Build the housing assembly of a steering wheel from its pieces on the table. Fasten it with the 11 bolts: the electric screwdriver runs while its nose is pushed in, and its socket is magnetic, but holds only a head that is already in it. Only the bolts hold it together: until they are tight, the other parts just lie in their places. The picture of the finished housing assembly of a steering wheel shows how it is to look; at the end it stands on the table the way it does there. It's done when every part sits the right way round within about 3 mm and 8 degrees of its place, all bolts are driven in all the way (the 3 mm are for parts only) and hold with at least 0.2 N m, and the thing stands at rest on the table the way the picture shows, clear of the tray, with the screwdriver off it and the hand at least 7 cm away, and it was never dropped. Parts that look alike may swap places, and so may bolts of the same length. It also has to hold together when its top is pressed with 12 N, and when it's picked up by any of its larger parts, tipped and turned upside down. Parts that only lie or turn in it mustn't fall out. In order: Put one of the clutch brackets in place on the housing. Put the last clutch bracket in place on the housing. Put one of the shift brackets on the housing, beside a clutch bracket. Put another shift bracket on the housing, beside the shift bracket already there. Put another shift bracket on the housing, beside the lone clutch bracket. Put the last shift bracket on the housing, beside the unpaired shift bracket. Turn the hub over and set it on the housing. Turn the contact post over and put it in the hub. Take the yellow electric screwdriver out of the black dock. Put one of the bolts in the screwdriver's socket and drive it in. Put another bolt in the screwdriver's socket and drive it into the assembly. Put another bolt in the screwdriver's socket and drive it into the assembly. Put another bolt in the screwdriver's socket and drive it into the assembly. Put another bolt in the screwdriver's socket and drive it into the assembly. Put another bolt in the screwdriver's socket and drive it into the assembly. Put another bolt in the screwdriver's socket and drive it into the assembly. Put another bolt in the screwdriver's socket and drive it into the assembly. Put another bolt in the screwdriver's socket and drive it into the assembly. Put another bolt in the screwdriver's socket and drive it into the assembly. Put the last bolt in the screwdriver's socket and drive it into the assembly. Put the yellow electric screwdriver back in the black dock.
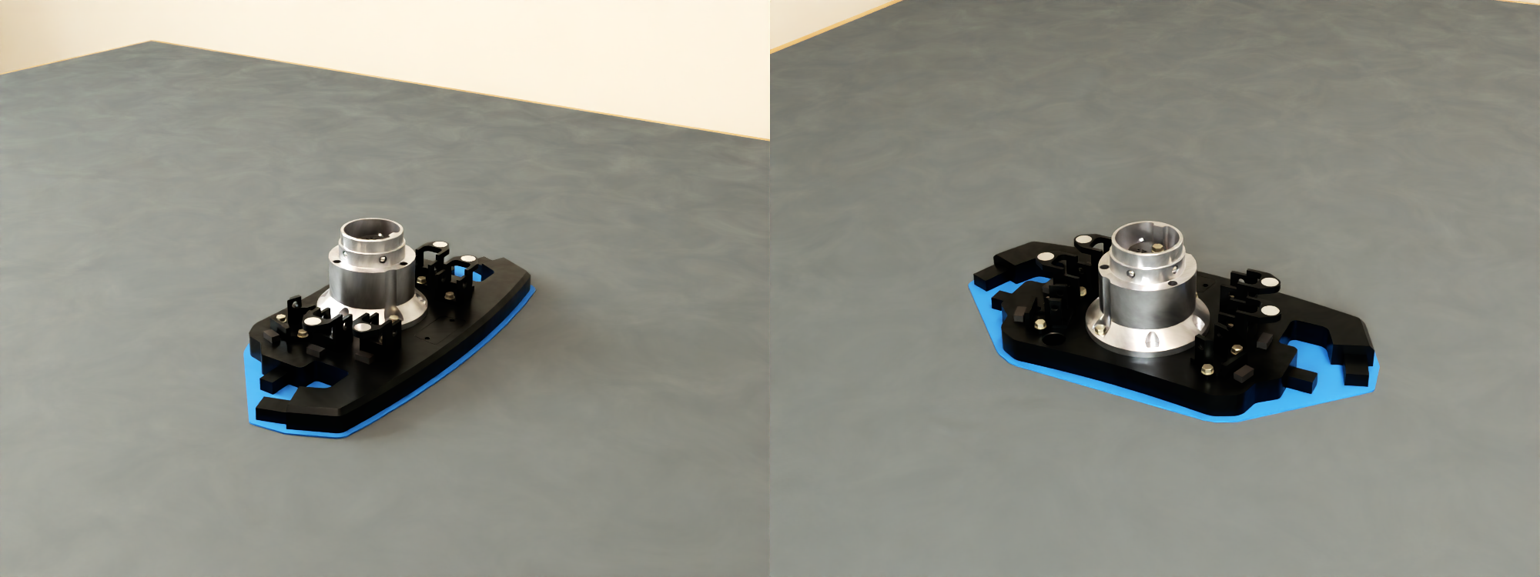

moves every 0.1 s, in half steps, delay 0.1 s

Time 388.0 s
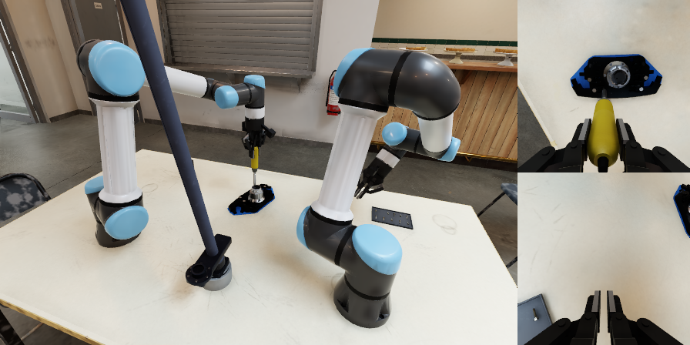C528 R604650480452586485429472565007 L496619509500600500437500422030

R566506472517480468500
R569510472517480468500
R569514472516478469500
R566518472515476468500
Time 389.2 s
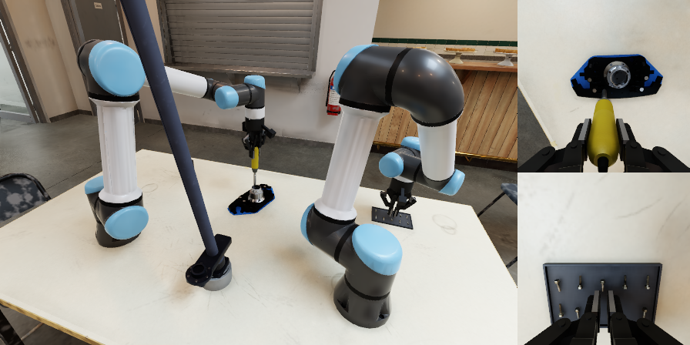C528 R632662468500600500406500533007 L496619509500600500437500422030

R500500500
hold
hold
hold
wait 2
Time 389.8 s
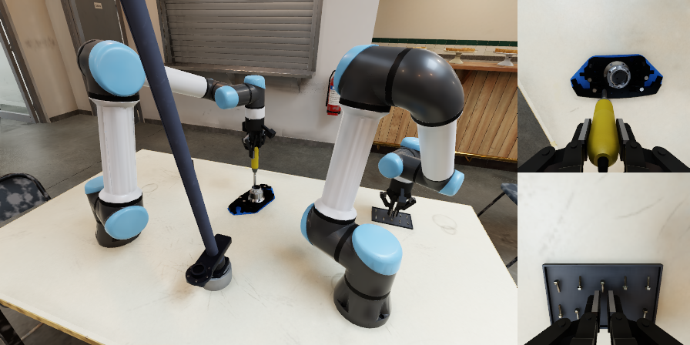C528 R632662468500600500406500533007 L496619509500600500437500422030

hold
hold
hold
hold
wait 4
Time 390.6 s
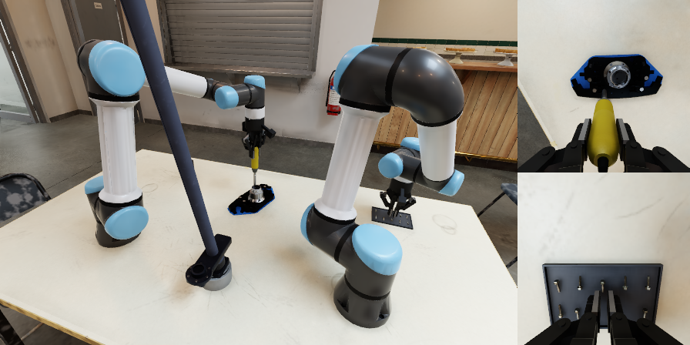C528 R632662468500600500406500533007 L496619509500600500437500422030

hold
hold
hold
hold
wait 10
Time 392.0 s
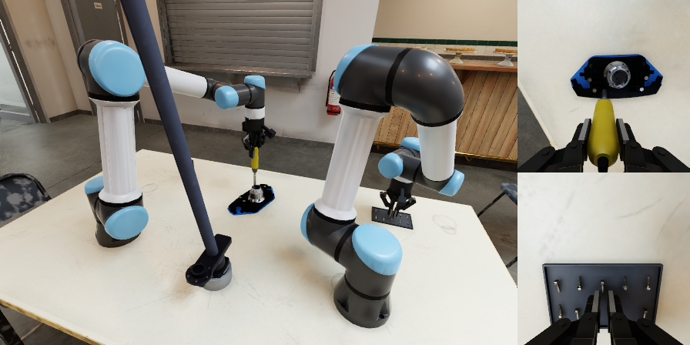C528 R632662468500600500406500533007 L496619509500600500437500422030

hold
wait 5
L502502501
L503504503
L503504503
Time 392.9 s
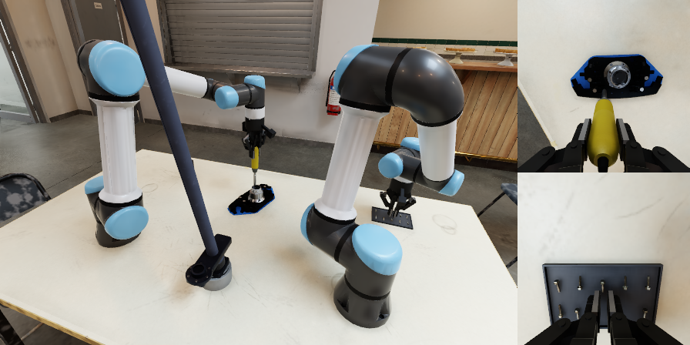C528 R632662468500600500406500533007 L496620510500600500437500422030

L502504501
hold
hold
hold
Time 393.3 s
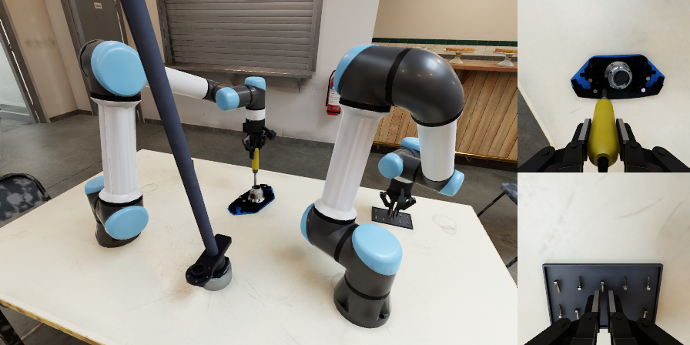C528 R632662468500600500406500533007 L496621510500600500437500422030

hold
hold
hold
hold
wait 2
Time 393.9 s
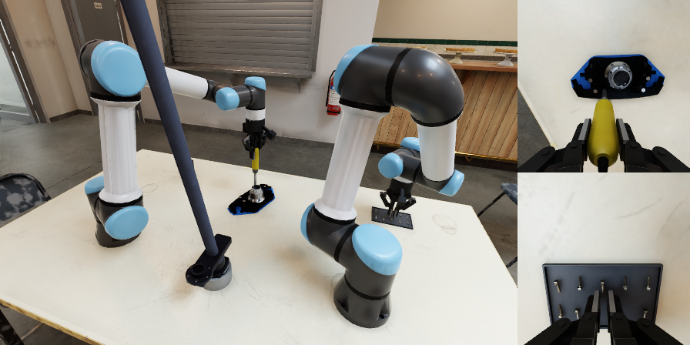C528 R632662468500600500406500533007 L496620510500600500437500422030

L500500500
L500502500
hold
L500500500
L500500500
L500502500
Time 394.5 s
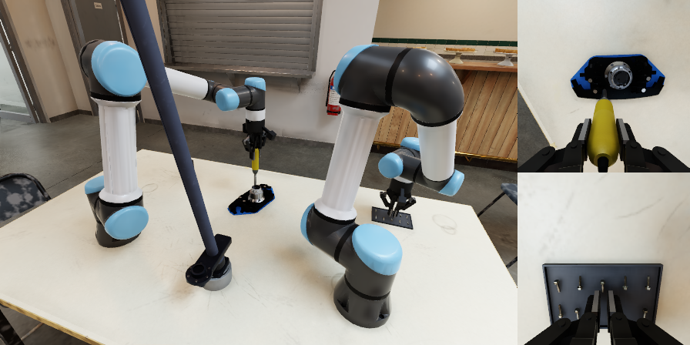C528 R632662468500600500406500533007 L496621510500600500437500422030

L500502500
L500502500
L500502500
L500502500
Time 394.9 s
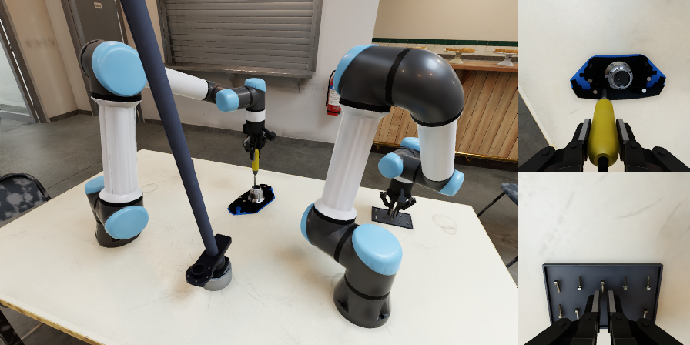C528 R632662468500600500406500533007 L496622510500600500437500422030

hold
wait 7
L500502500
L500506500
L500510500
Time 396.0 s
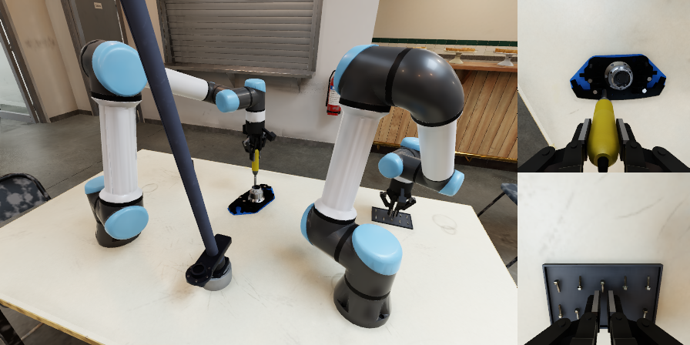C528 R632662468500600500406500533007 L496623510500600500437500422030

L500512500
L500510500
L500508500
L500508500
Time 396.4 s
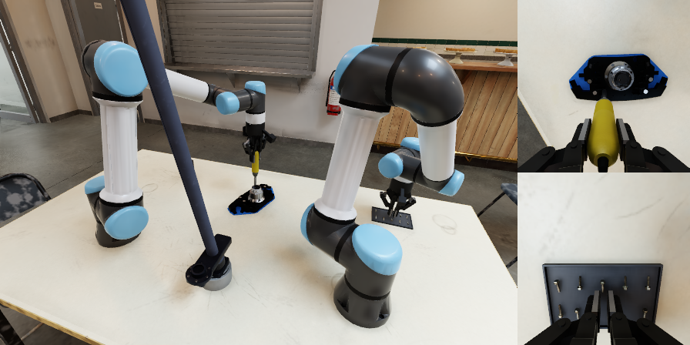C528 R632662468500600500406500533007 L496624510500600500437500422030

hold
hold
hold
hold
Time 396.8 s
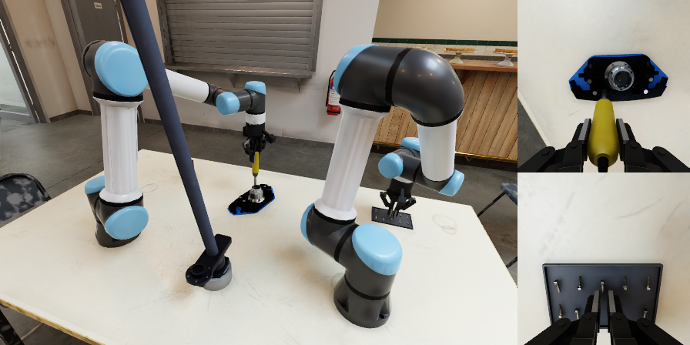C528 R632662468500600500406500533007 L496625510500600500437500422030

L500508500
L498510499
hold
hold
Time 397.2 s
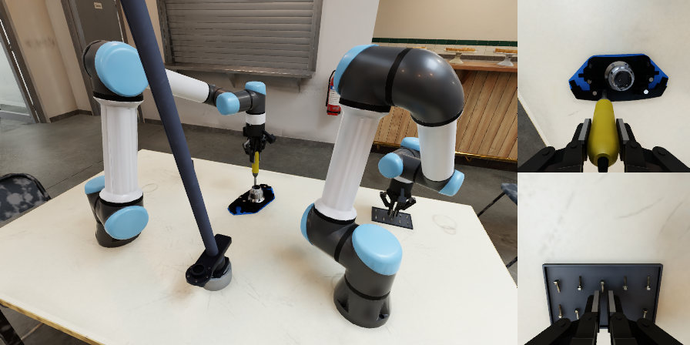C528 R632662468500600500406500533007 L496625510500600500437500422030

L500508500
hold
L500510500
hold
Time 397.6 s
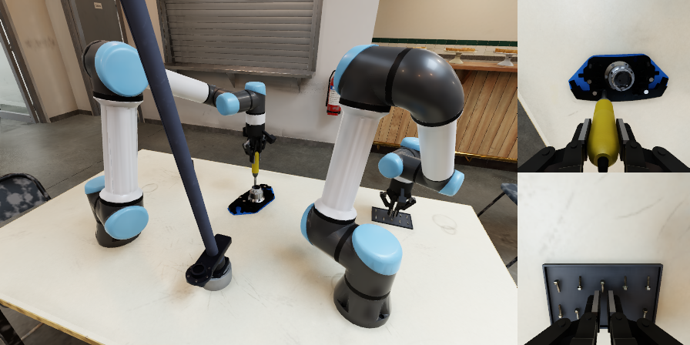C528 R632662468500600500406500533007 L496625510500600500437500422030

hold
hold
hold
L498510499
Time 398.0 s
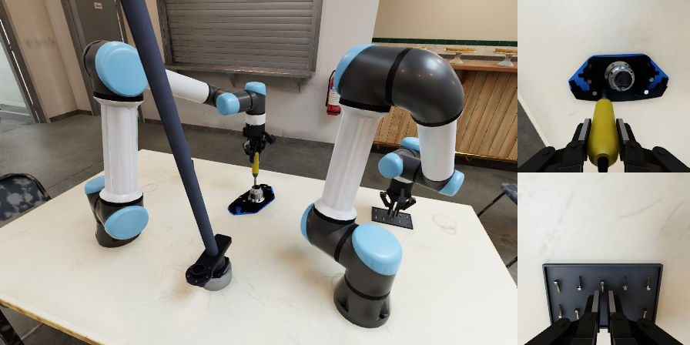C528 R632662468500600500406500533007 L496625510500600500437500422030

hold
hold
hold
hold
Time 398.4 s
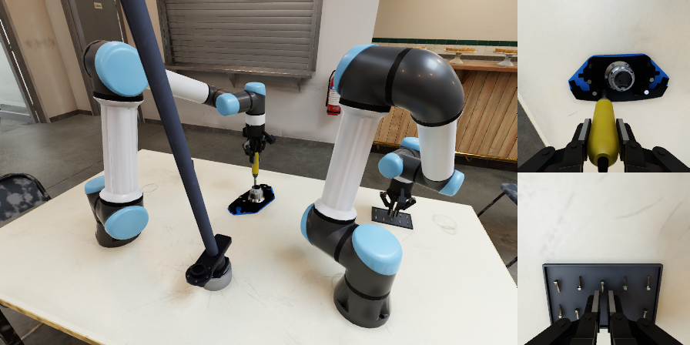C528 R632662468500600500406500533007 L496625510500600500437500422030

L500510500
hold
hold
hold
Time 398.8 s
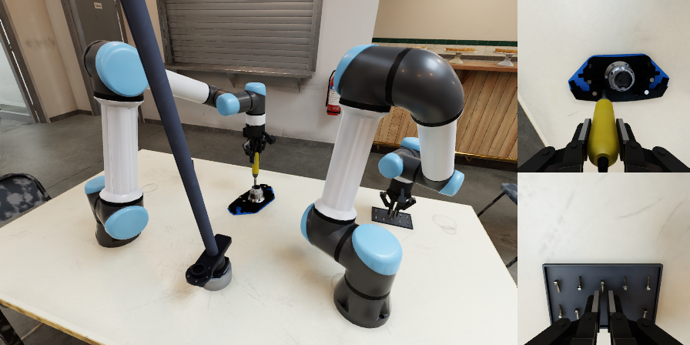C528 R632662468500600500406500533007 L496626510500600500437500422030

hold
hold
L498510499
hold
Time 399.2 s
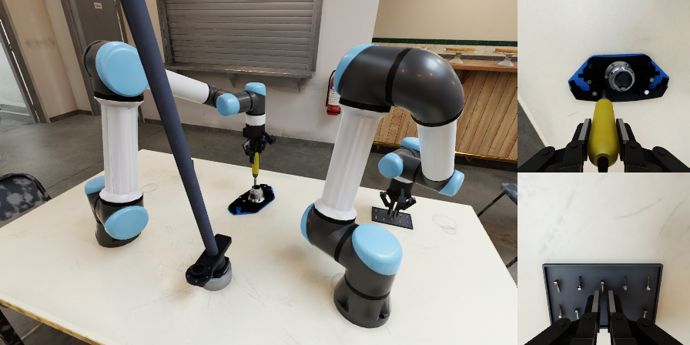C528 R632662468500600500406500533007 L496626510500600500437500422030

hold
hold
hold
hold
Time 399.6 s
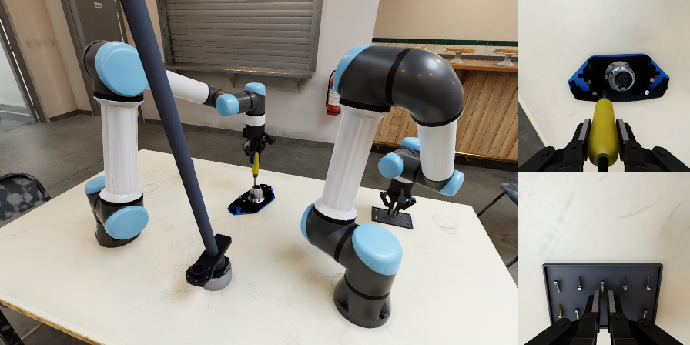C528 R632662468500600500406500533007 L496626510500600500437500422030

L500510500
hold
hold
hold
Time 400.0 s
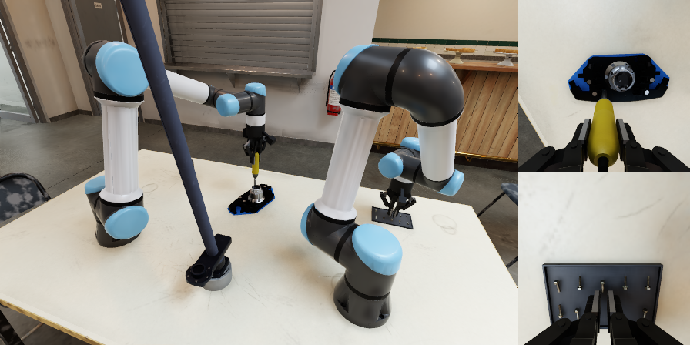C528 R632662468500600500406500533007 L496626510500600500437500422030

hold
hold
hold
hold
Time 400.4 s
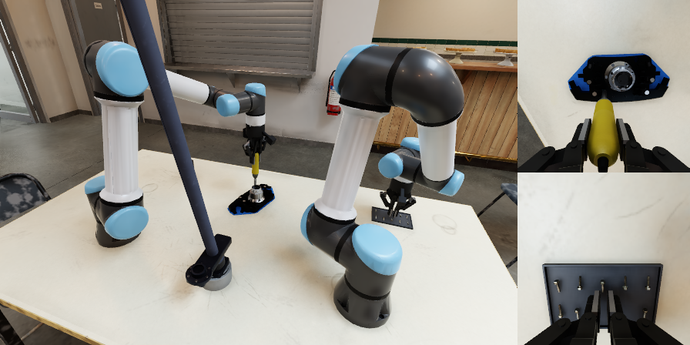C528 R632662468500600500406500533007 L496626510500600500437500422030

hold
L500510500
hold
hold
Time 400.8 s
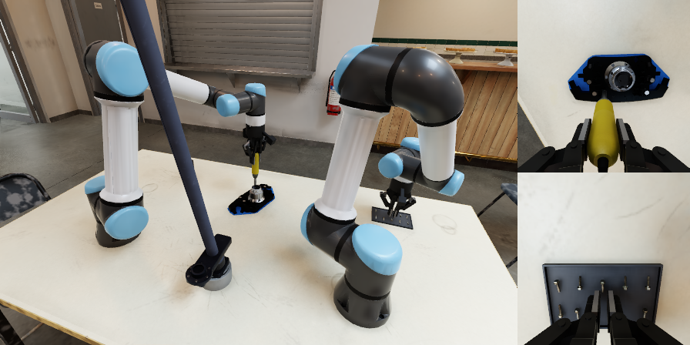C528 R632662468500600500406500533007 L496626510500600500438500422030

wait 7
L498510499
hold
hold
hold
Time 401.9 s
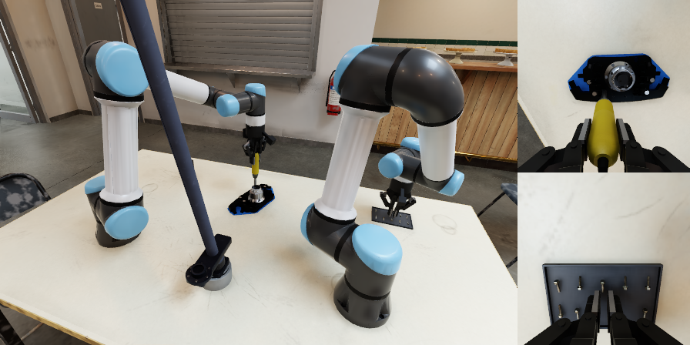C528 R632662468500600500406500533007 L496626510500600500437500422030

hold
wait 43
R500502500
R500504500
R500506500
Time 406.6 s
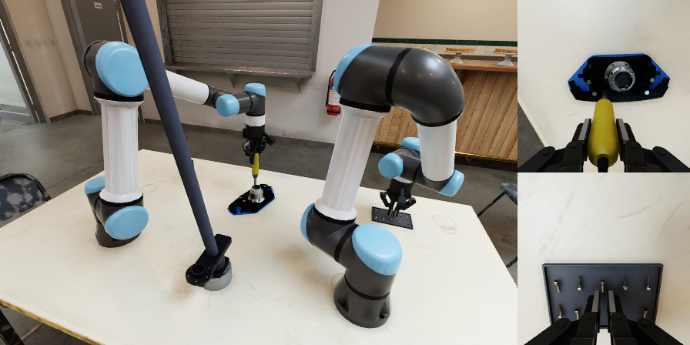C528 R632662468500600500406500533007 L496626510500600500437500422030

R500506500
R500506500
R500504500
R500504500
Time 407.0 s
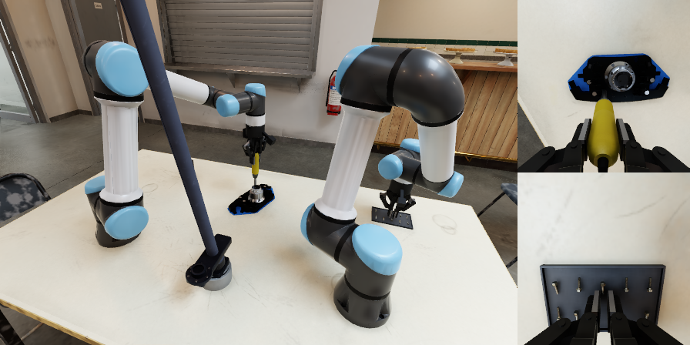C528 R632664468500600500406500533007 L496626510500600500437500422030

R500504500
R500506500
hold
R500504500
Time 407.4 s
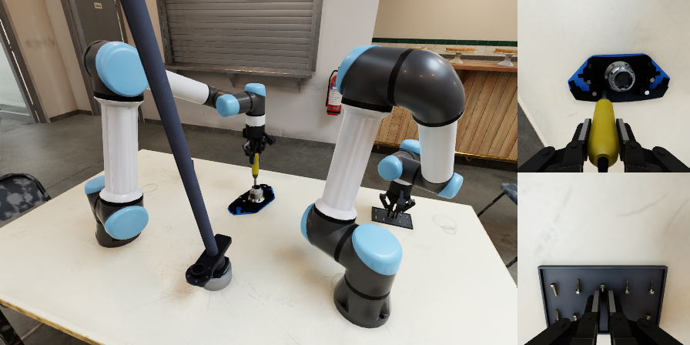C528 R632665468500600500406500533007 L496626510500600500437500422030

R501504498
R501506498
R502504501
hold
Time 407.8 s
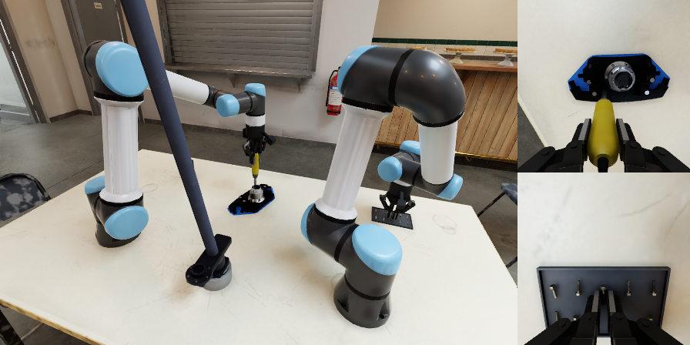C528 R633665468500600500406500533007 L496626510500600500437500422030

R500502500
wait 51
R498502499
hold
hold
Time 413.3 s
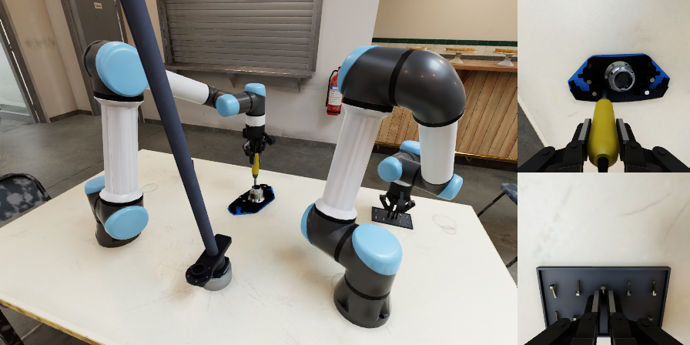C528 R632665468500600500406500533007 L496626510500600500437500422030

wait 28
L500508500
L500502500
L500500500
hold
L500506500
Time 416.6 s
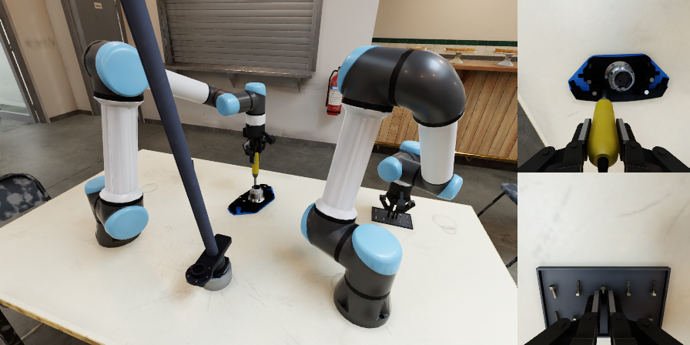C528 R632665468500600500406500533007 L496626510500600500437500422030

L500512500
L500514500
hold
L499510502
hold
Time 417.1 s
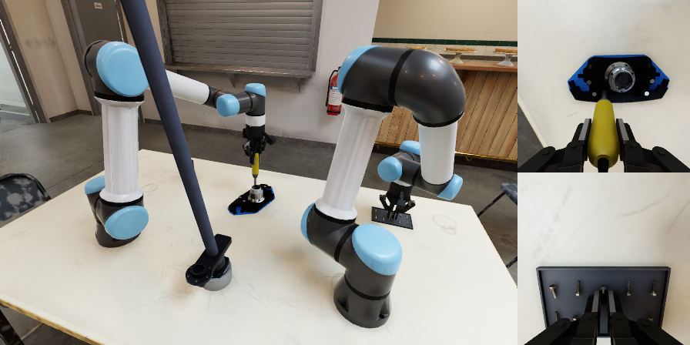C528 R632665468500600500406500533007 L496626510500600499438500422029

hold
hold
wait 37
R498502499500500500497
hold
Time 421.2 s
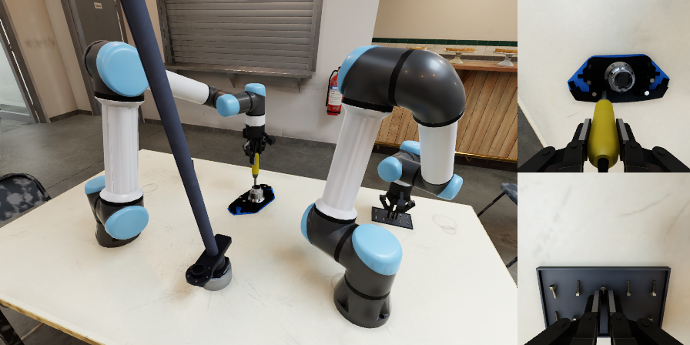C528 R632665468500600500406500533007 L496626510500600499437500422029

hold
hold
R500496500
R500482500
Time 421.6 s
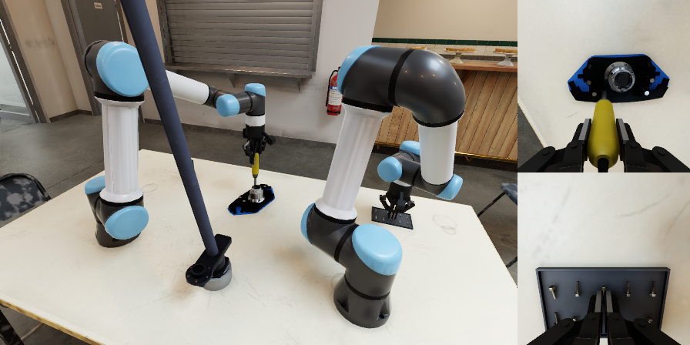C528 R632665468500600500406500533002 L496626510500600499437500422029

R496466502500502503500
R486456504498506509500
R472458508494510516500
R451464514490516523500
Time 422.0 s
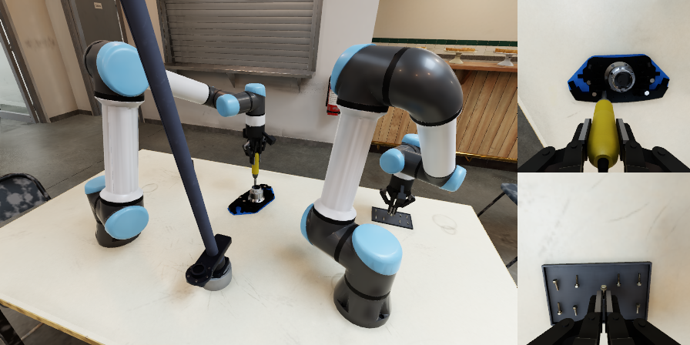C528 R629657469494600498407495538002 L496626510500600499437500422029

R436472519488520529500
R429482521485520532500
R428490522483520532500
R428494522483520532500
